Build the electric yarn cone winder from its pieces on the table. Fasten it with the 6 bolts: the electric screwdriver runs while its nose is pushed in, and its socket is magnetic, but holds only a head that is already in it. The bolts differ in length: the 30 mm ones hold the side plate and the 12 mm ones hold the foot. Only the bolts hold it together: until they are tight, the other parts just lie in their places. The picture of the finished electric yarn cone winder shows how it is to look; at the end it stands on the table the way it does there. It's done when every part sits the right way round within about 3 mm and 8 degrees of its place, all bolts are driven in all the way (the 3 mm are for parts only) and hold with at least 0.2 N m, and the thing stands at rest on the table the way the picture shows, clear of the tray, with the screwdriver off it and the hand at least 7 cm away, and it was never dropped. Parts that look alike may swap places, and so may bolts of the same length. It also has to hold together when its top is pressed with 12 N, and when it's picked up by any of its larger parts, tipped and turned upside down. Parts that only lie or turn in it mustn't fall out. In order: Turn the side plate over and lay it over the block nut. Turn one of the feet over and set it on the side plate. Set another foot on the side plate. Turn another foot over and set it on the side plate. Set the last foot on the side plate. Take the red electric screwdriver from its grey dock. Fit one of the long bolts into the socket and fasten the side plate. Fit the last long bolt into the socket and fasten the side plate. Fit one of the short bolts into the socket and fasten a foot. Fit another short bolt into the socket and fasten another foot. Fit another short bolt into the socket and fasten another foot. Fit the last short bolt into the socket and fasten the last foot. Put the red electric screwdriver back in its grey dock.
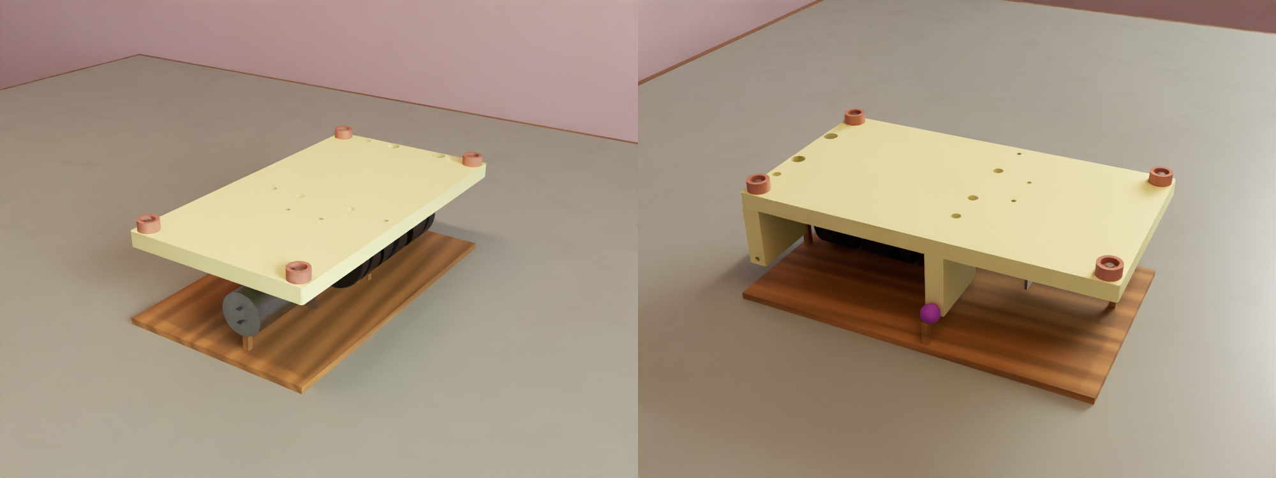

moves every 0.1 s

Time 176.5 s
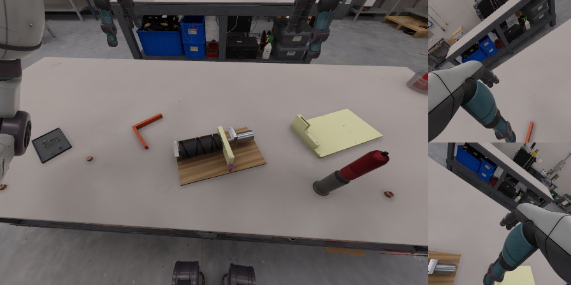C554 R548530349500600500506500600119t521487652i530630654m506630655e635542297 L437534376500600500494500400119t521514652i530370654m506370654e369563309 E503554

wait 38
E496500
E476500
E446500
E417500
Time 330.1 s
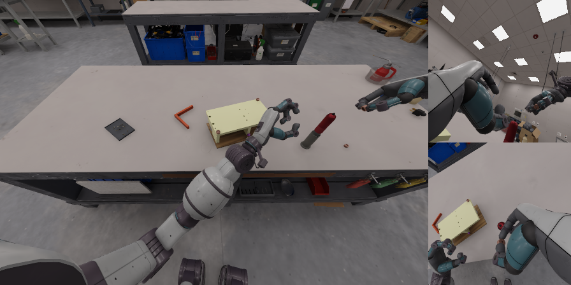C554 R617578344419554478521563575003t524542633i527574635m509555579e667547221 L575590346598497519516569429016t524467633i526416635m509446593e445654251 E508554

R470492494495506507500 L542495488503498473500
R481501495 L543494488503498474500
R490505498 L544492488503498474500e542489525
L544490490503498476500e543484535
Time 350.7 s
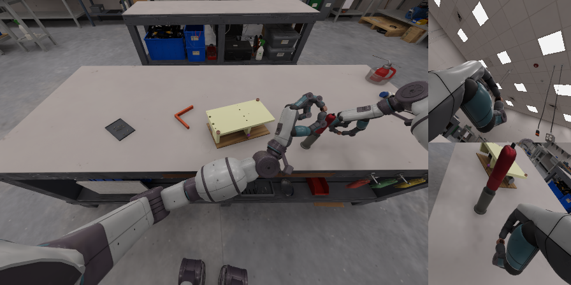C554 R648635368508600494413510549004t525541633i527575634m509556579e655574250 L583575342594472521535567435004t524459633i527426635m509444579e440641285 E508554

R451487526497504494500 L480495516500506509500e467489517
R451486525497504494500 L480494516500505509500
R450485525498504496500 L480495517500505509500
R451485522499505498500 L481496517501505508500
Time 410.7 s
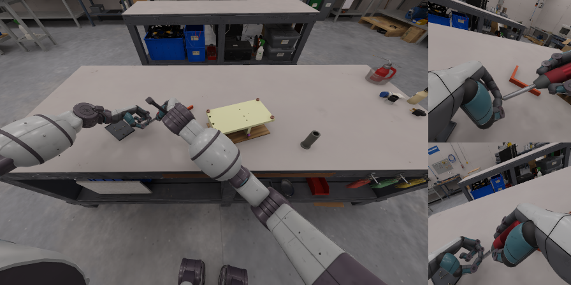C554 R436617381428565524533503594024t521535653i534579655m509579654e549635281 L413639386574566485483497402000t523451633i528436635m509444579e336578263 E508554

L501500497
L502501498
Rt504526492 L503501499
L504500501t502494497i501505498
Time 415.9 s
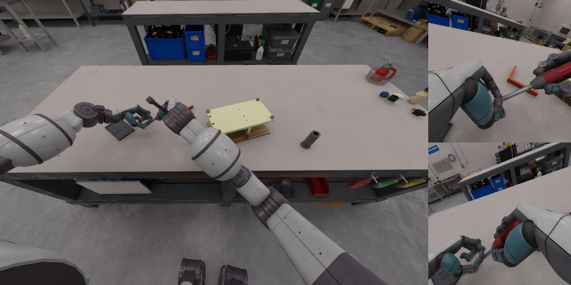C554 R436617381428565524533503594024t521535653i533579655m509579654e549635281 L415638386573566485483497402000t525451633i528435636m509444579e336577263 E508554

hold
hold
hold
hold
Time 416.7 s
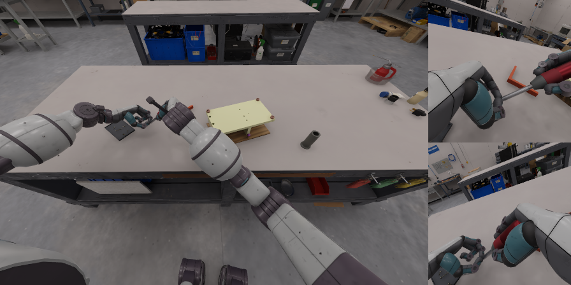C554 R436617381428565524533503594024t521535653i533579655m509579654e549635281 L415638386573566485483497402000t525451633i528435636m509444579e336577263 E508554

hold
Li501507496
hold
Lt501495498i501505497
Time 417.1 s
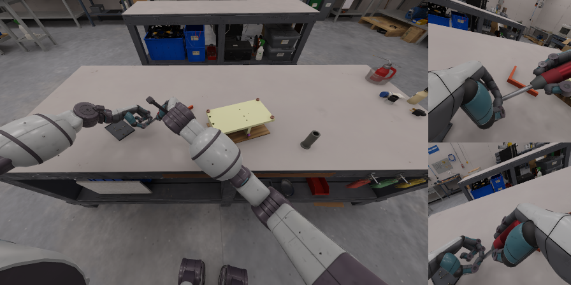C554 R436617381428565524533503594024t521535653i533579655m509579654e549635281 L415638386573566485483497402000t525451633i528435636m509444579e336577263 E508554

Lt500498499i500502499
Lt500501500i500499500
hold
Rt503526493 Lt500502500i500499500
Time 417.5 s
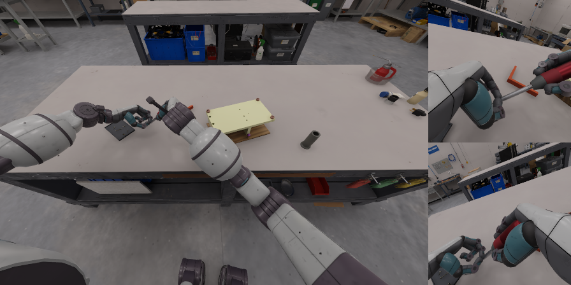C554 R436617381428565524533503594024t522535653i533579655m509579654e549635281 L415638386573566485483497402000t524451633i527434636m509444579e336577263 E508554

hold
Lt503504500i500498499
Rt504526492 Lt504508501i499492499m500501504
Lt504510501i499489499m500500507
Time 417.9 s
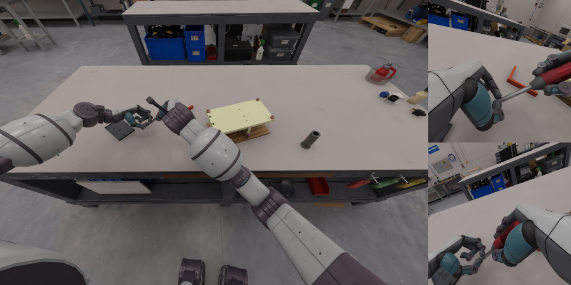C554 R436617381428565523533503594024t521535653i533579655m509579654e549635281 L415638386574566485483497402000t522455633i527431635m509444580e336577263 E508554

L502499500t504509501i499493500m500500507
Lt500502500i500498500m500500508
Lt499497499m500501506
Lt499496500i500501500m500501505
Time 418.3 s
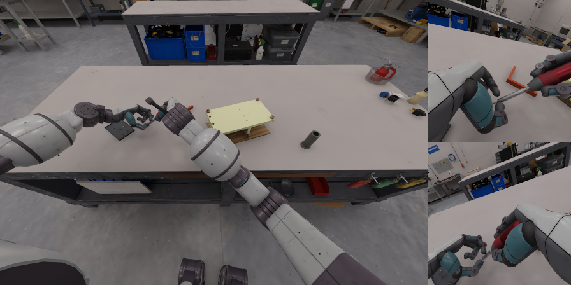C554 R435618381428565523533503594024t521535653i533579655m509579654e549635281 L415638386574566485483497402007t525462633i527424635m509445590e336577263 E508554

Lt499497500m500500503
L499499500
L495495500
R501498500 L490490501500500501500
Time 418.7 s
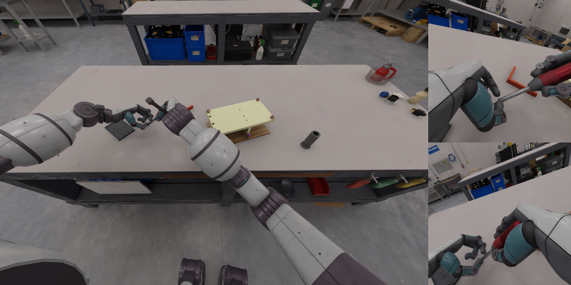C554 R435618381428565523533503594024t521535653i533579655m509579654e549635281 L415637386574566485483497402004t524459633i527424635m509445592e336577263 E508554

R505495499 L482481503501501502500e494484500
R510490498500500499500 L478476505502503504500
R521483495500498496500e517493509 L483480505505507510500
R530475492500496491500 L495491504507511517500
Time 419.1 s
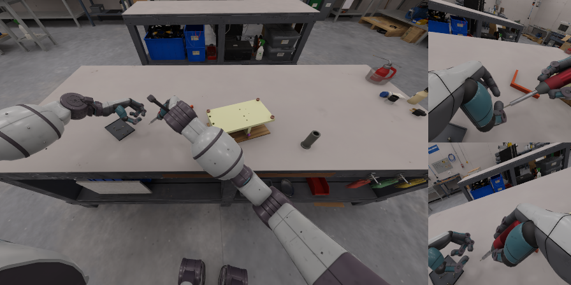C554 R440614380429566523532502595024t521535653i533579655m509579654e552634282 L408630387568571484479499402004t524459633i527424635m509445592e334571264 E508554

R539473490499493484500e533477525 L501497504509513521500
R542472488499491479500 L503499503509514521500
R543472486499489476500e536464535 L503499502509514521500
R543473486499488475500 L503500502509514521500
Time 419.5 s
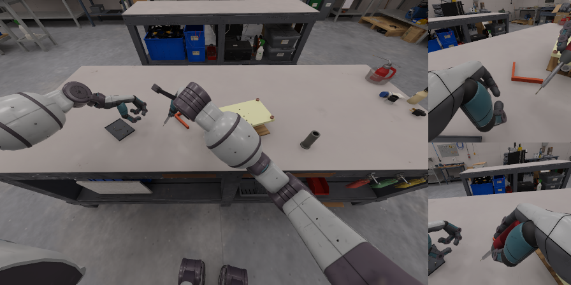C554 R456605375446582516522495597024t521535653i533579655m509579654e565624292 L407630389542589484461502408004t524459633i527424635m509445592e335569268 E508554

R543471491499486475500 L503499503510514521500
R543470496500484477500e536456530 L502499503510514521500
R544471501501482479500 L503500501509515522500
R545473503501480481500 L502501501509515521500
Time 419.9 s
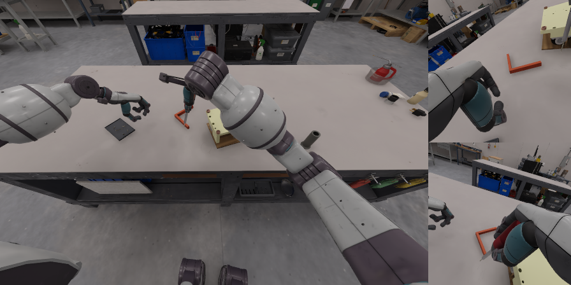C554 R475594372472596509499490600024t521535653i533579655m509579654e580608303 L406630390511599492443500418004t524459633i527424635m509445592e336569272 E508554

R545474505501478483500 L502500500509516520500
R543475506502478486500 L499500500509516519500
R538482506502479488500 L497501500508518518500
R531492506501483490500e530479498 L495502500507520517500i500501500
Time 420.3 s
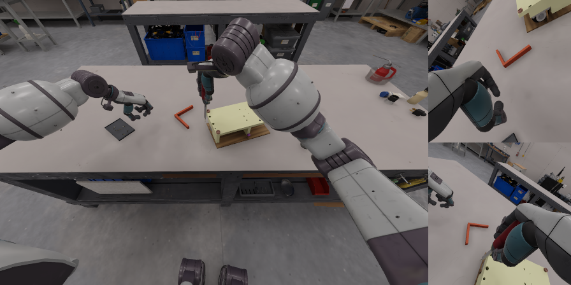C554 R492586374490599506468491594024t521535653i533579655m509579654e595595306 L405631391484599505426492433004t524459633i527424635m509445592e337569275 E508554

R519503504500489494500 L493503500505521515500t500499499i500502499
R508510501 L489504500504523513500t501497498i501504498m500501496
R501509499 L485506499501524510500t500499500i500500501m500500501
L481506499498525507500t500501501i500499501
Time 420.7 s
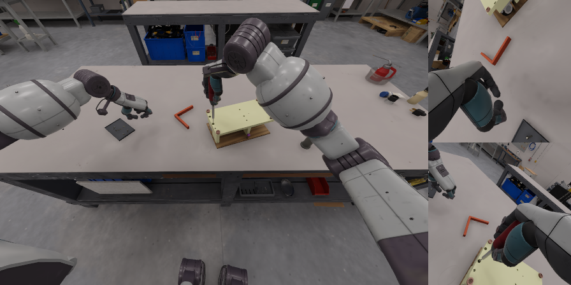C554 R497589375495600506459493591024t521535653i533579655m509579654e600594304 L400632391470594518411480458000t524457632i527427634m509446590e338568276 E508554

L478505499494525503500
L476506500492525499500
L474505500489524496500e508504515
L473504499487523495500
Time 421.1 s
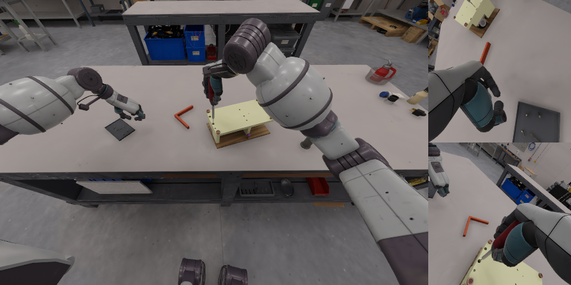C554 R497588375495600506459493591024t521535653i533579655m509579654e600594304 L391635391476595519403477493003t524458633i527425635m509445593e340569279 E508554

L473503500486522494500
L473504501485522494500
L473506501484522494500
R500500500 L474506500484522495500
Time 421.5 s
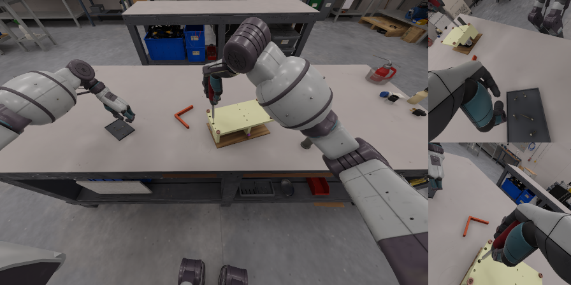C554 R497588375495600506459493591024t521535653i533579655m509579654e600594304 L380636391490599506405488527003t524458633i527425635m509445593e347573290 E508554

L476506500485521495500
L478507499487519496500
L486510499491512498500
L494512499495505500500
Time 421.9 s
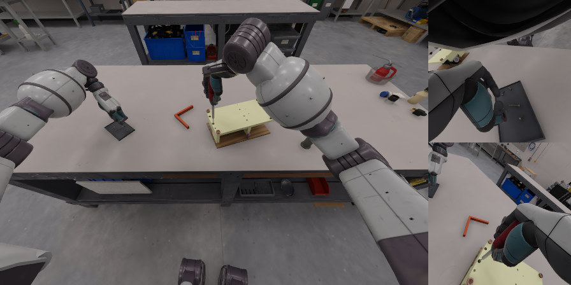C554 R497588375495600506459493591024t521535653i533579655m509579654e600594304 L372639390497600492414502552003t524458633i527425635m509445593e358575303 E508554

L499509499
hold
hold
hold
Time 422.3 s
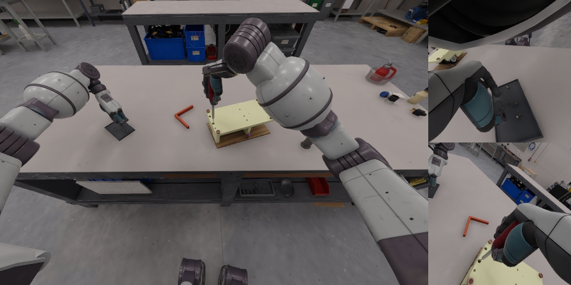C554 R497588375495600506459493591024t521535653i533579655m509579654e600594304 L372642389496599490415502552003t524458633i527425635m509445593e360576305 E508554

hold
Rt503526492
hold
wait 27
Rt502526492
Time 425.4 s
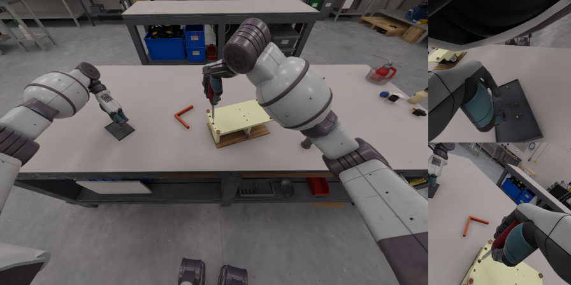C554 R497588375495600506459493591024t521535653i533579655m509579654e600594304 L372642389496599490415502552003t524458633i527425635m509445593e360576304 E508554

hold
hold
Rt503526492
hold
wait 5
